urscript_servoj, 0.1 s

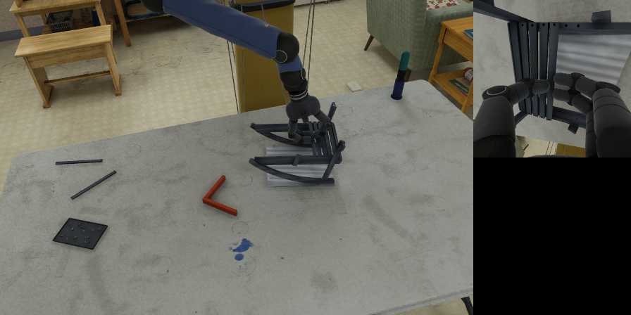R joints 82 32 -103 90 -58 -1 -109, 824 -83 129, 7 26 -96, -25 -93 -27, 5, tips 0 -16 159, 15 12 160, -15 12 160. Torso joints 839. Base. Camera 1864 -512 1038, -74 11 -66, 21 97 -7
servoj([1.4309, 0.5623, -1.7944, 1.5630, -1.0139, -0.0229, -1.9085])
rq_move(246)
set_thumb([0.000, -0.016, 0.159])
set_index([0.015, 0.012, 0.160])
set_middle([-0.015, 0.012, 0.160])
set_torso([0.839])
set_base([0.000, 0.000, 0.0000])

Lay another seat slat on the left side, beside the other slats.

rq_move(237)
set_thumb([0.000, -0.019, 0.159])
set_index([0.015, 0.015, 0.160])
set_middle([-0.015, 0.015, 0.160])
